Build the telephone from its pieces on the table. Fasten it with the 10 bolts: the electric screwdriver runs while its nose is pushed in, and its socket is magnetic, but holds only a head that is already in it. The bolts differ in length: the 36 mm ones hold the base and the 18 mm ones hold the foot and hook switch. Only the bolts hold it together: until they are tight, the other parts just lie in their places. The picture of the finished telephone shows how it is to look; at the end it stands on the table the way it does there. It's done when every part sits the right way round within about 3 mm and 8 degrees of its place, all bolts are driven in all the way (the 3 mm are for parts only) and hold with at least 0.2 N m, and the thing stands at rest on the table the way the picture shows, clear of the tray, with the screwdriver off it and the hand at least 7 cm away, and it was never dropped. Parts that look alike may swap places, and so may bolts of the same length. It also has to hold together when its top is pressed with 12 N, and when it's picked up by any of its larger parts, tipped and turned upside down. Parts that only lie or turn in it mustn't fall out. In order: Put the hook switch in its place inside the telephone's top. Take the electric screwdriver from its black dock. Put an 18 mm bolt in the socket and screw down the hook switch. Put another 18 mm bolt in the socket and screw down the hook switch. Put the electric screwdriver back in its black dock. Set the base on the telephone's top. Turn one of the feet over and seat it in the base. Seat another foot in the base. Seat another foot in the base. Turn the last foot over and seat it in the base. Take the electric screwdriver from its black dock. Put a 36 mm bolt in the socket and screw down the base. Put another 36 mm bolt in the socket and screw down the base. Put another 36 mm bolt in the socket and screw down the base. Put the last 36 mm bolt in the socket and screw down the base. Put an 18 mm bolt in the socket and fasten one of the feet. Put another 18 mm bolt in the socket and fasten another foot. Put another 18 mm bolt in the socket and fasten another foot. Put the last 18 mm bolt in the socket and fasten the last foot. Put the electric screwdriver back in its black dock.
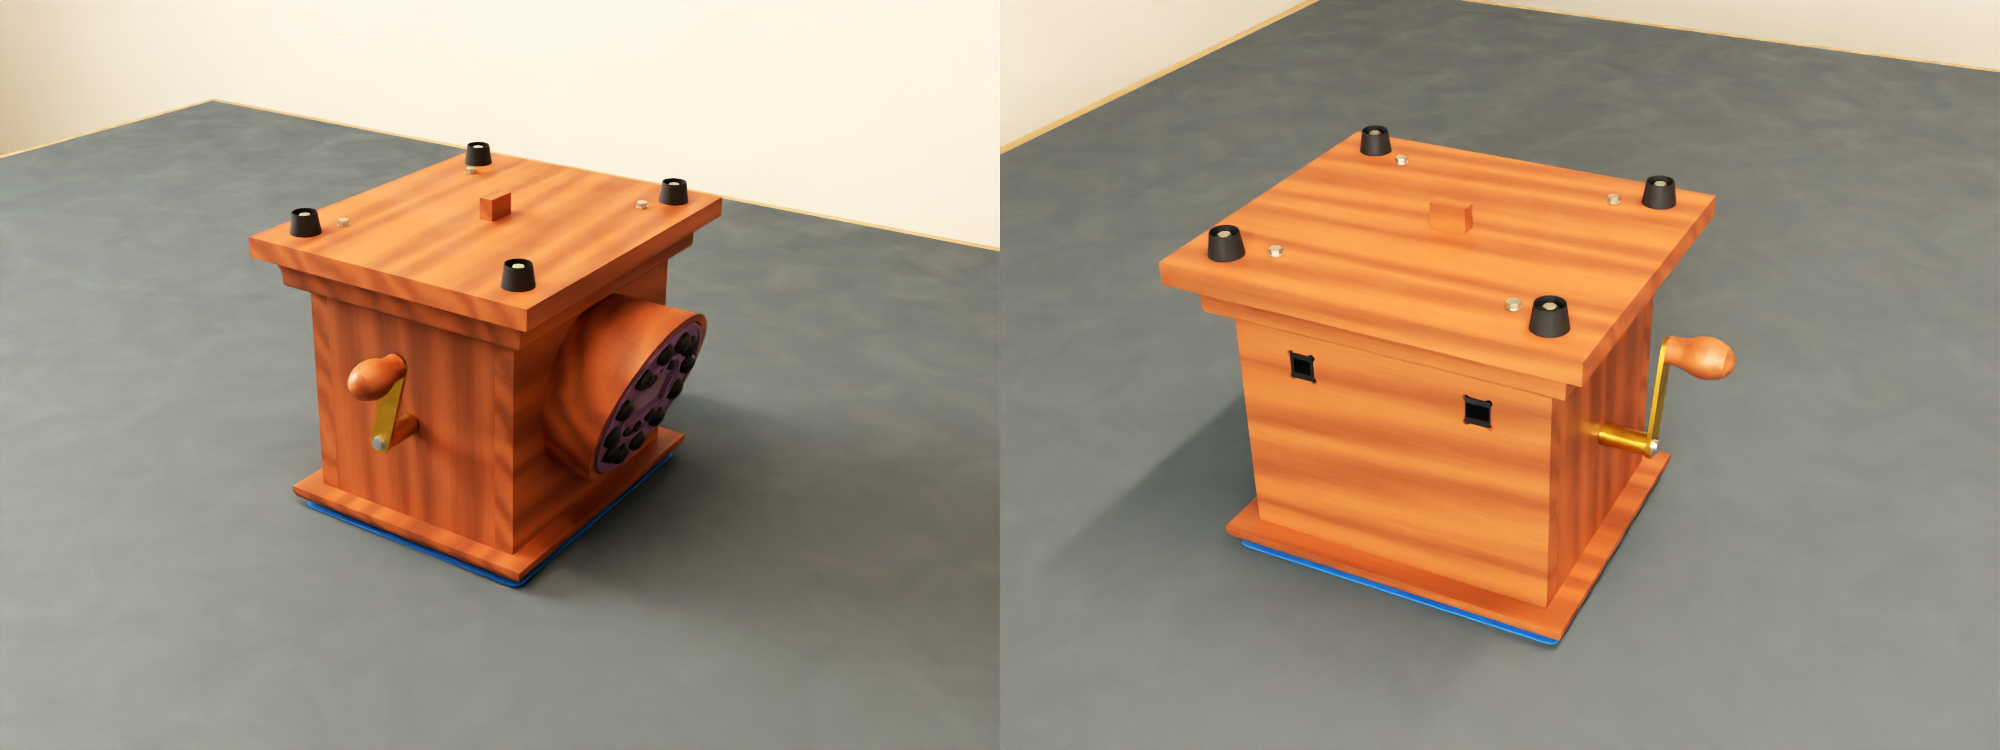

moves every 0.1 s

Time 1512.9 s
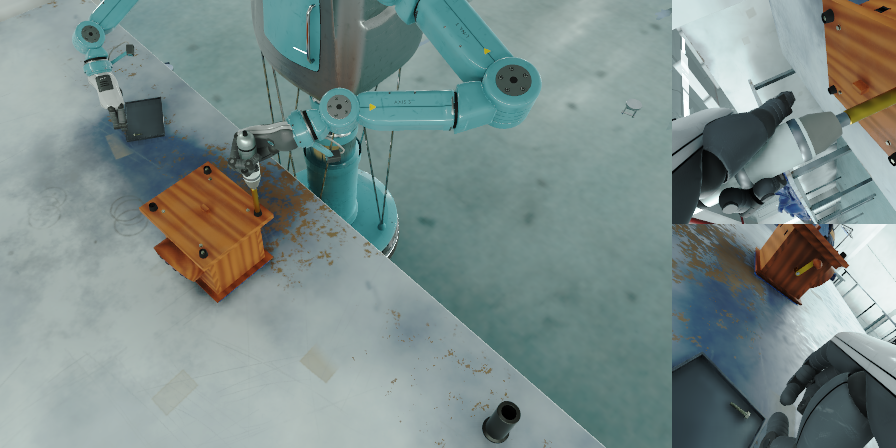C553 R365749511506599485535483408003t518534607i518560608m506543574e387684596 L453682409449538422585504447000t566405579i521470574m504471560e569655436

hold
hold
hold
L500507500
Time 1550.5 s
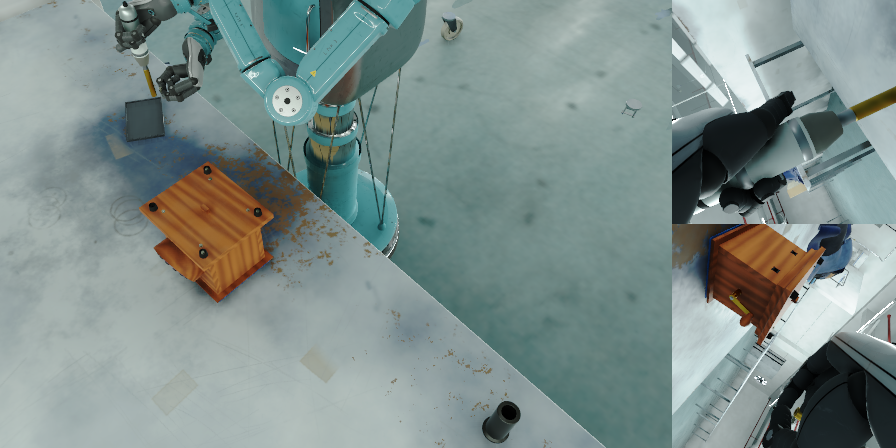C553 R402702489418519446555499417000t518540606i519553607m507544567e400695601 L399663470471537411596503471000t566405579i521470574m505470560e476682461

hold
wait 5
R499500498
R498501495
R498501491
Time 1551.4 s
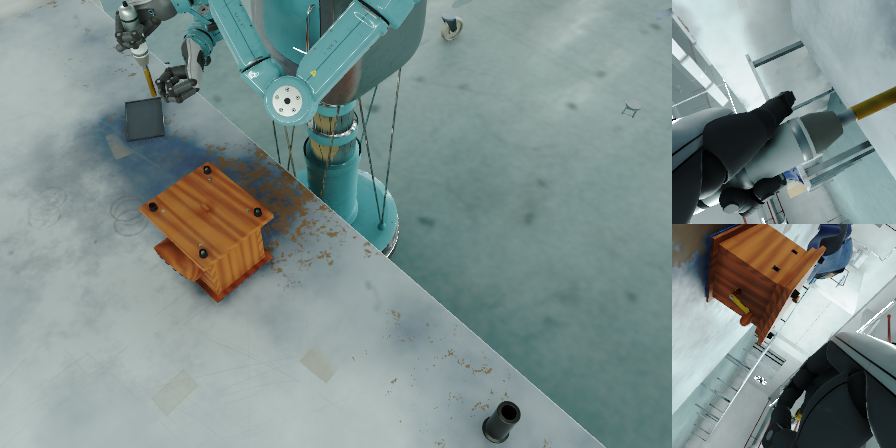C553 R402702487418519446555499417000t518540606i519553607m507544567e400695600 L399663470471537411596503471000t566405579i521470574m505470560e476682461

R497501489
R497501488500501500500
R497500489
R498499493
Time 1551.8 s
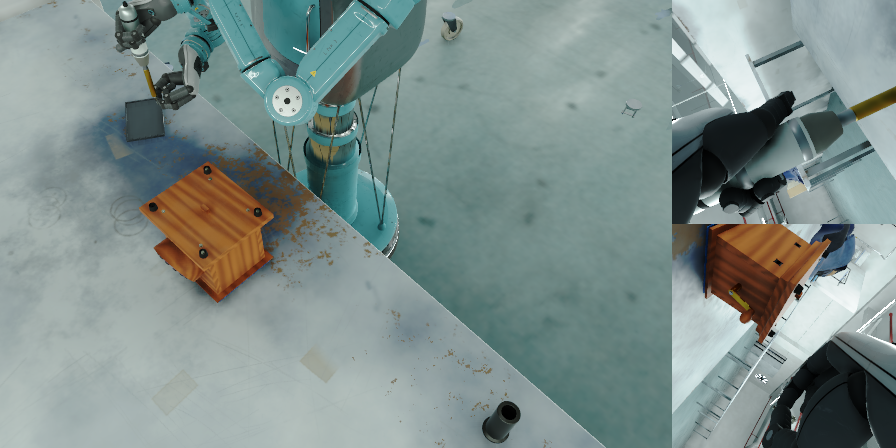C553 R400702483418519447554499416000t518540606i519553607m507544567e400696595 L399663470471537411596503471000t566405579i521470574m505470560e476682461

R499499496
hold
hold
hold
R500500500
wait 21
Rt499501500
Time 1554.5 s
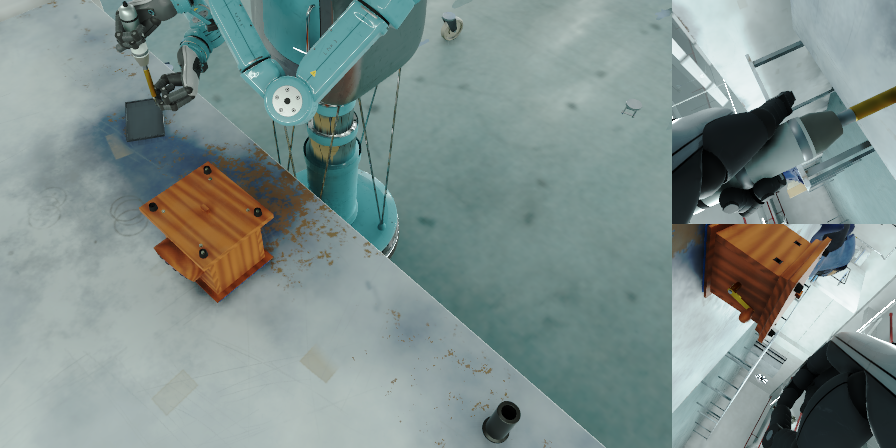C553 R400702482418519446554499416000t518540606i519553607m507544567e400696594 L399663470471537411596503471000t566405579i521470574m505470560e476682461

hold
hold
hold
hold
hold
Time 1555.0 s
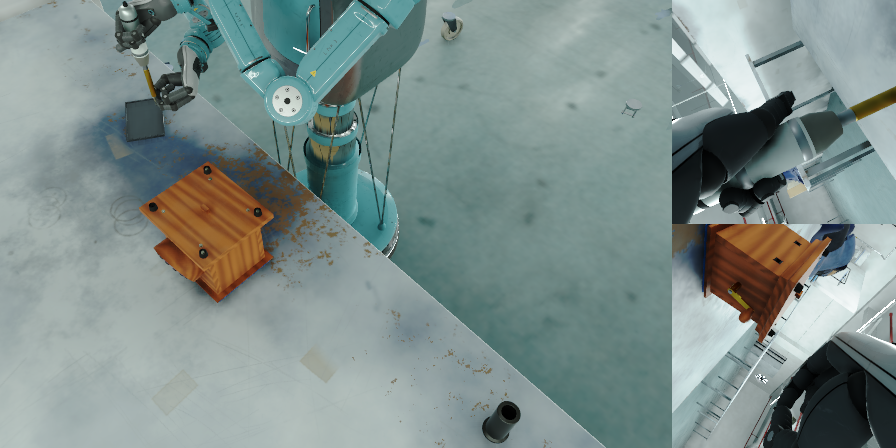C553 R400702482418519446554499416000t518540606i519553607m507544567e400696594 L399663470471537411596503471000t566405579i521470574m505470560e476682461

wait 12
R500499500500498500500
R501499499501497500500
R501498498501494500500
R501497498501492500500t501502499
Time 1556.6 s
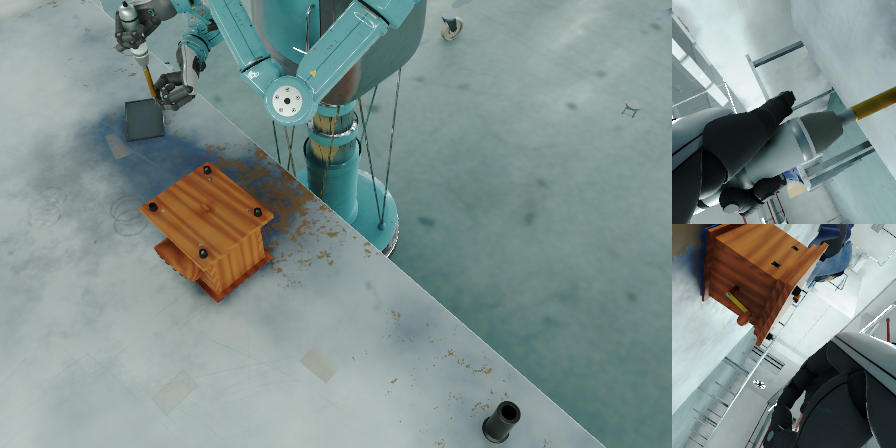C553 R401702481420519443558500419000t518540606i519553607m507544567e398695595 L399663470471537411596503471000t566405579i521470574m505470560e476682461

R501497498501491500500
R501496498501492500500
R500497499501495500500
R500497499500497500500
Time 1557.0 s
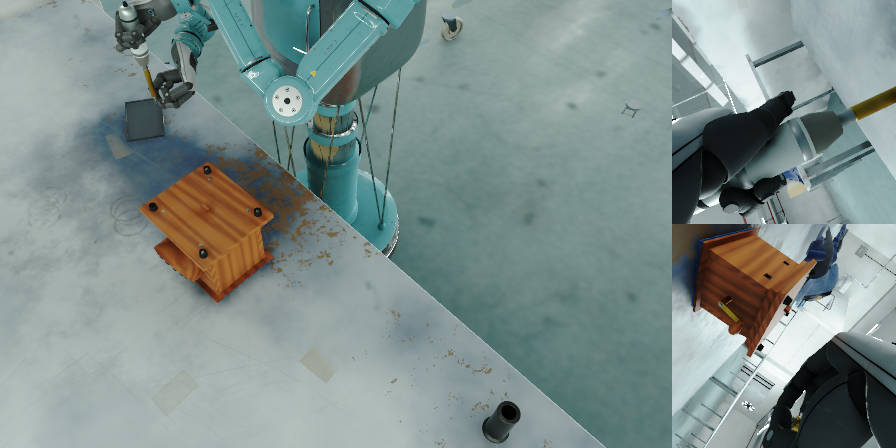C553 R401700480427520435566501425000t518540606i519553607m507544567e393690596 L399663470471537411596503471000t566405579i521470574m505470560e476682461

R500498500500497500500
R500498500500496500500
R500499500500495500500
R500500500500495500500
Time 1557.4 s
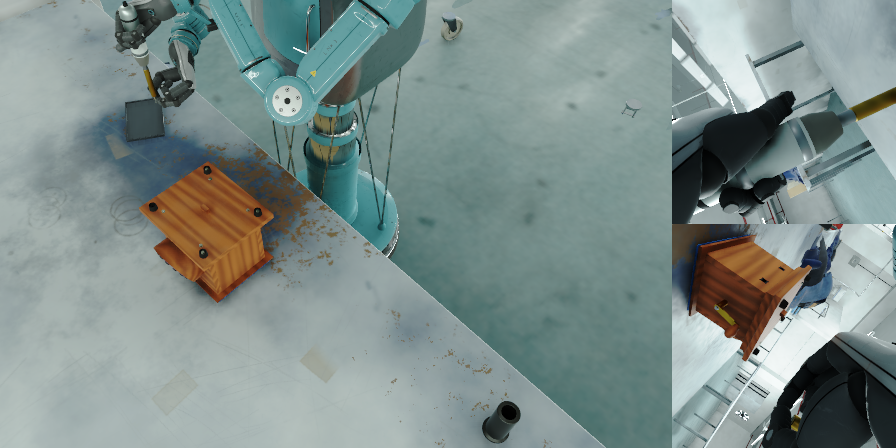C553 R401700480430520431570501429000t518540606i519553607m507544567e391688597 L399663470471536411596503471000t566405579i521470574m505470560e476682461

R500500501
hold
R501500500500501500500
R500500500500503500500
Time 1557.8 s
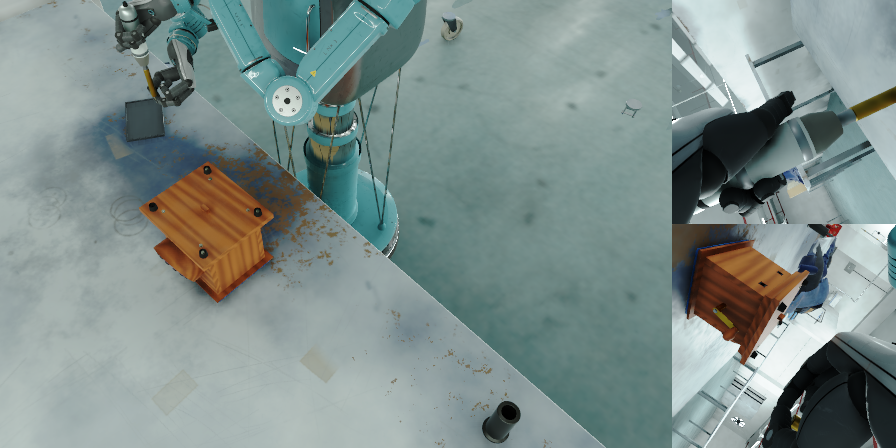C553 R401700480432520430572501430000t518540606i519553607m507544567e390687597 L399663470471537411596503471000t566405579i521470574m505470560e476682461

R500499501500505500500
R499499501500506500500
R499500500500507500500
R500500499500507500500
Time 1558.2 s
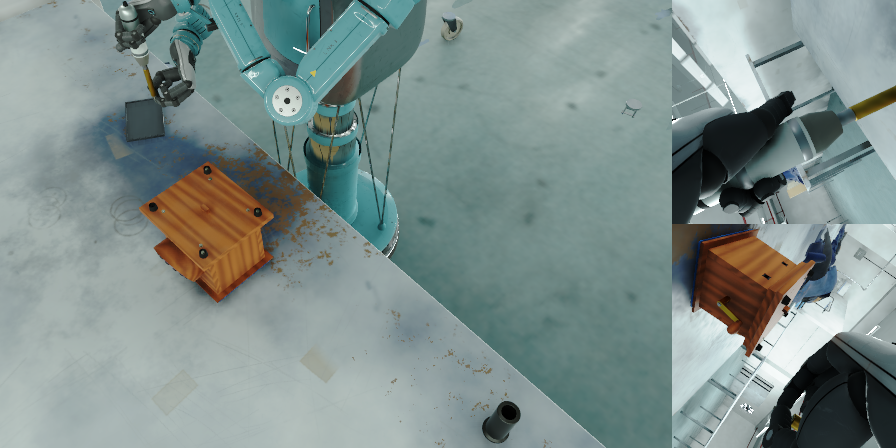C553 R401700481427520435567501426000t518540606i519553608m507544567e393690596 L399663470471537411596504471000t566405579i521470574m505471560e476682461

R500500498500506500500
R501499498500504500500 L500499500500500500500
hold
hold
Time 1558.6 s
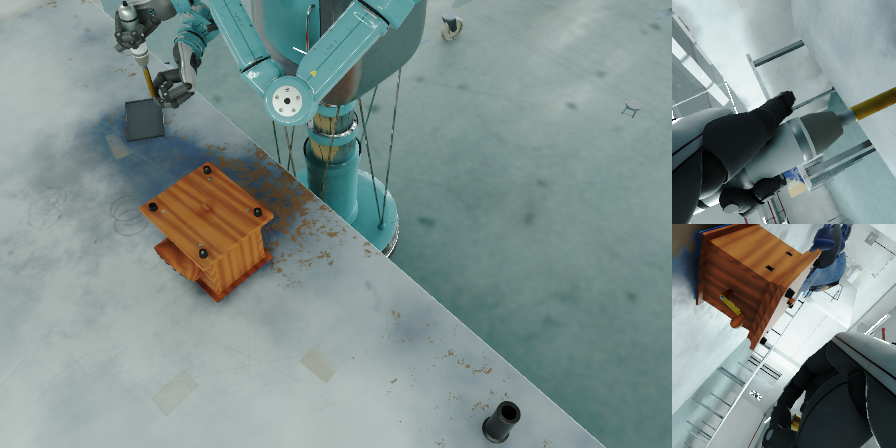C553 R401700480422520440561501421000t518540606i519553607m507544567e395693594 L398663470471536411596504471000t566405579i521470574m505471560e476682461

R502500500500498500500
R502499501500495500500
R501499502500494500500
R499500502500493500500
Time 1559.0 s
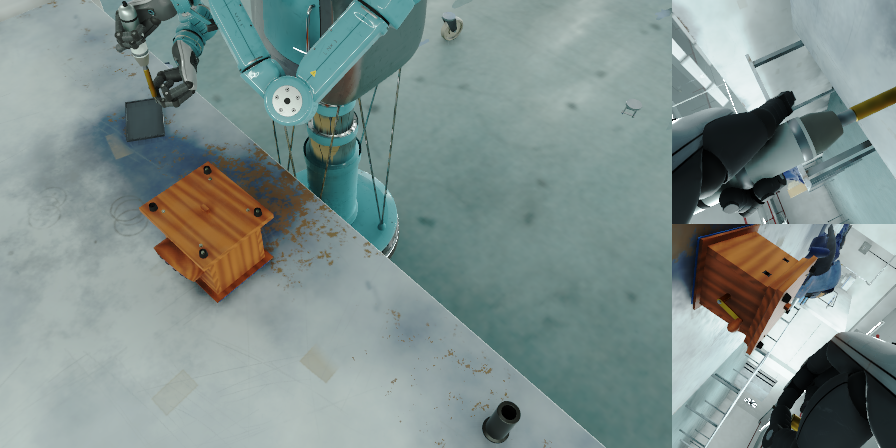C553 R401699480426520436565501424000t519540606i519553608m507544567e393691595 L399663470471536411596503471000t566405579i521470574m505470560e476682461

R499500502500493500500
R498500502500494500500
R498500501500495500500
R499500499
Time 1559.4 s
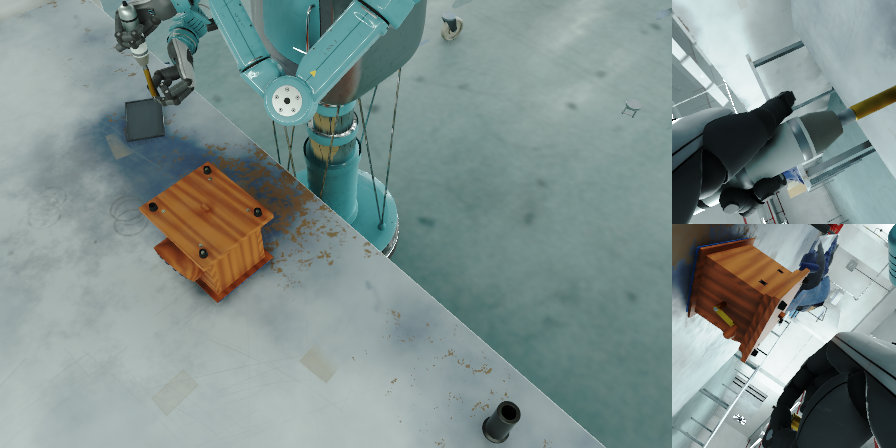C553 R401699481431520430571501430000t518540606i519553608m507544568e390687598 L398663470471536411596504471000t566405579i521470574m505470560e476682461

Rt499501500
R500499499500502500500
R500499499500504500500
R501499499500505500500
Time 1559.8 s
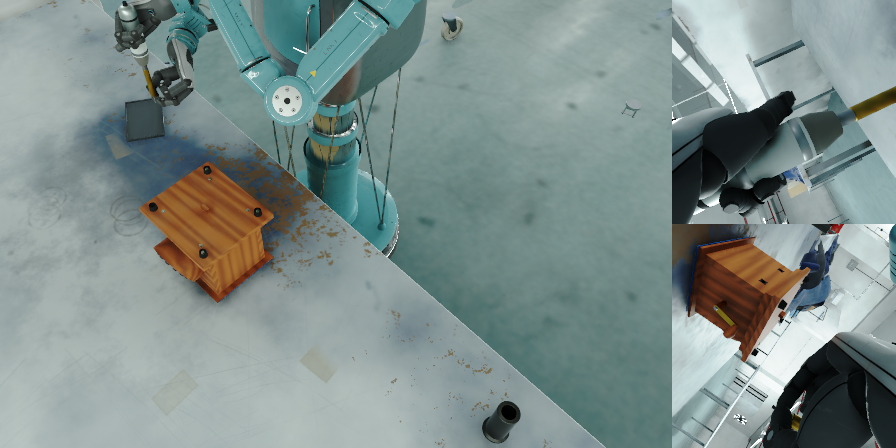C553 R401699480431520431571501430000t518540606i519553608m507544568e391688597 L398663470471536411596504471000t566405579i521470574m505470560e476682461

R501501500500504500500
R501502500500503500500e503504497
R501504500
R501505500
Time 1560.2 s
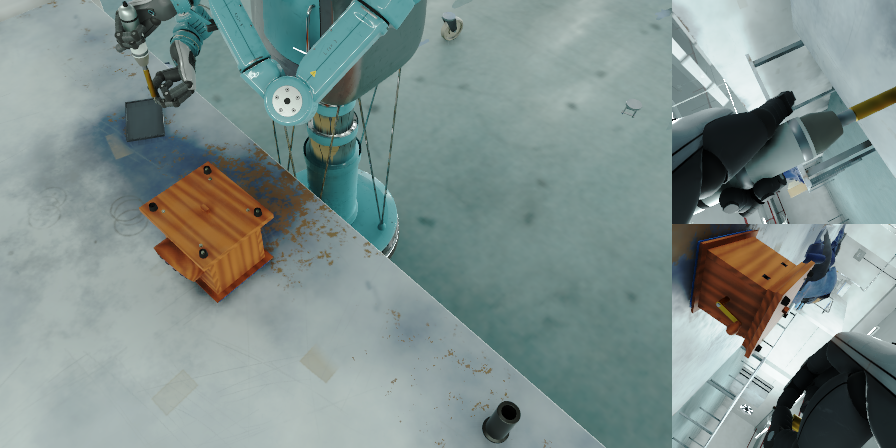C553 R401700480427520434567501426000t517540606i519553608m507544568e392690596 L398663470471536411596504471000t566405579i521470574m505470560e476682461

R500507500
R500507500t501502499
R500506500
R500504500
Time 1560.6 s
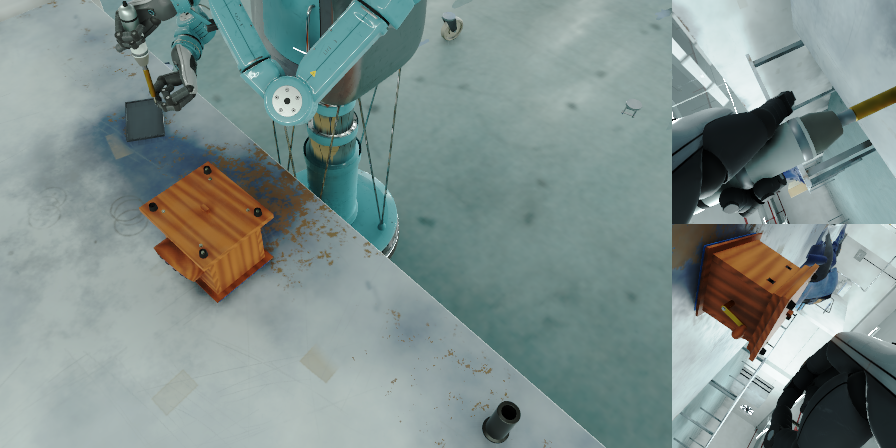C553 R401703480427520434567501426000t518541606i519552607m507544568e393691596 L398663470471536411596504471000t566405579i521470574m505470560e476682461

R500502500
R500500500
hold
hold
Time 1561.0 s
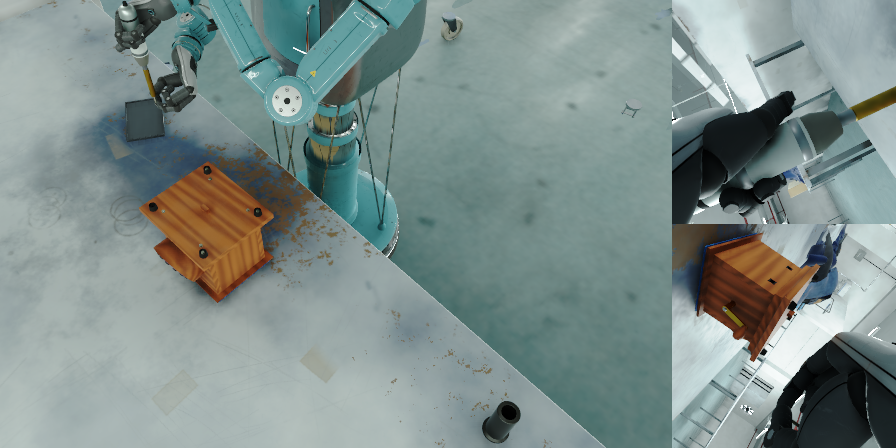C553 R401703480427520434567501426000t518541606i519552607m507544568e394691596 L398663470471536411596504471000t566405579i521470574m505470560e476682461

hold
hold
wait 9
R501500501i500499500
R505500505t500500499i500501500m500500502
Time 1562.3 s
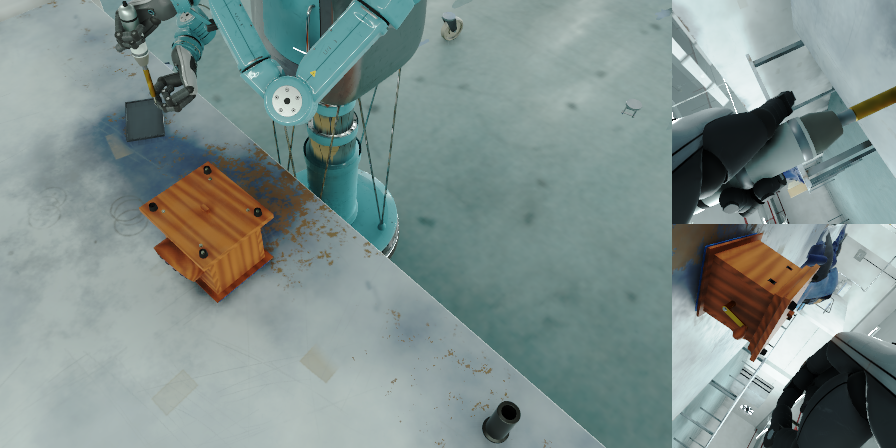C553 R401703480427520434567501426000t518541606i519552607m507544568e394691596 L398663470471536411596504471000t566405579i521470574m505470560e476682461

R510500510t500498500i500503500m499501503
R516497515t500493501i499507500m499501504
R519495517499501500500i499507501
R514496511m500500502
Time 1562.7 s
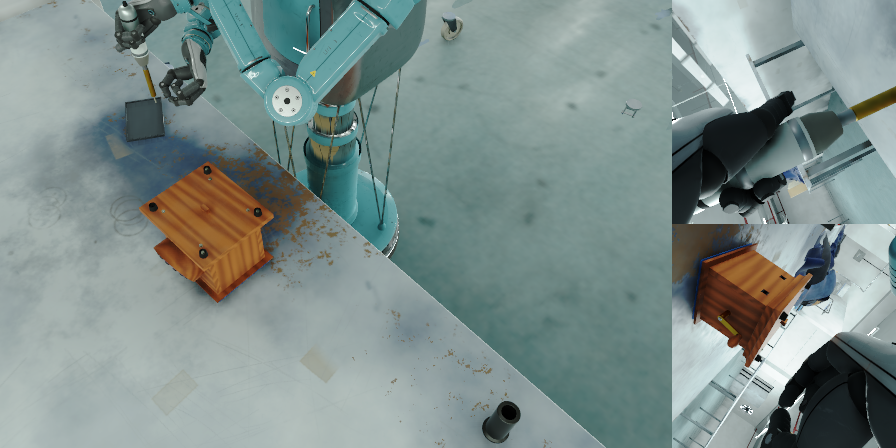C553 R407702486427520435567501426000t518536606i519558607m506545571e396692600 L398663470471536411596504471000t566405579i521470574m505470560e476682461

R506499504500500500500m500500502
hold
hold
Rm500499501
hold
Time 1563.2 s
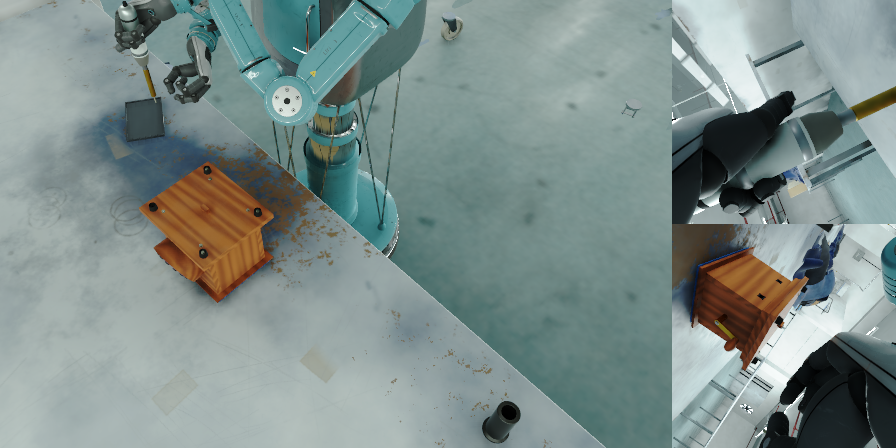C553 R409702487427520435567501426003t518534607i518560608m506544573e397693601 L398663470471536411596504471000t566405579i521470574m505470560e476682461

Rm500499501
hold
hold
hold
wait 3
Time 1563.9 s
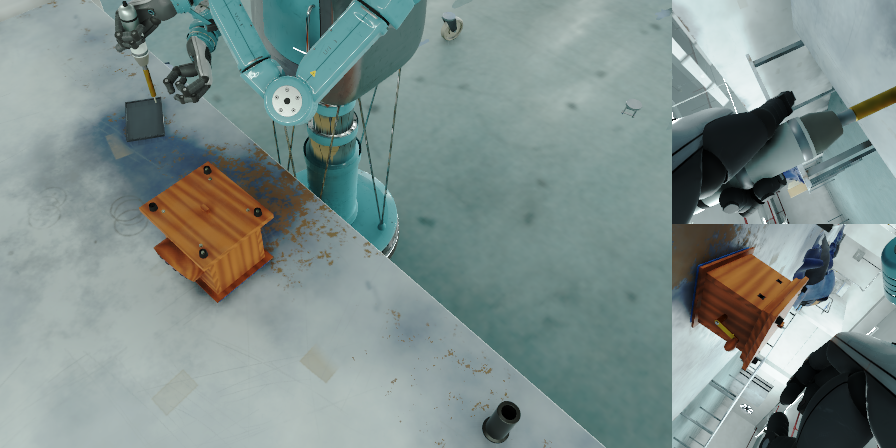C553 R408702487427520435567501426003t518534607i518560608m506543574e397693601 L398663470471536411596504471000t566405579i521470574m505470560e476682461

hold
hold
hold
hold
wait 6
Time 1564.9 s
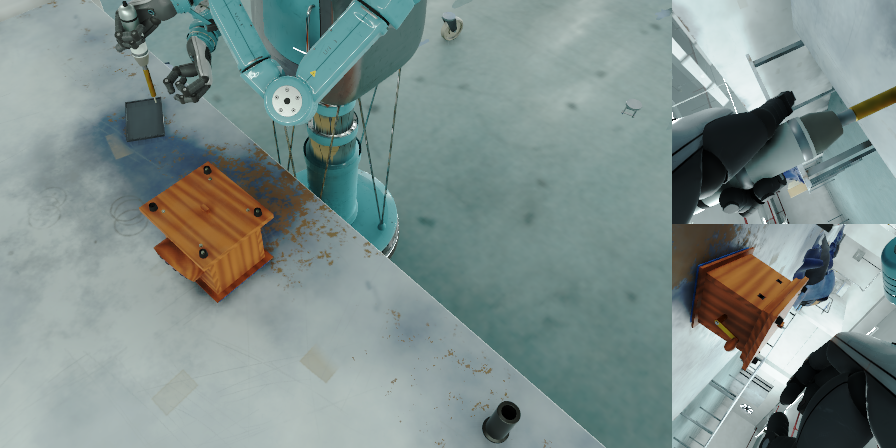C553 R409702487427520435567501426003t518534607i518560608m506543574e397693601 L398663470471536411596504471000t566405579i521470574m505470560e476682461

hold
hold
hold
hold
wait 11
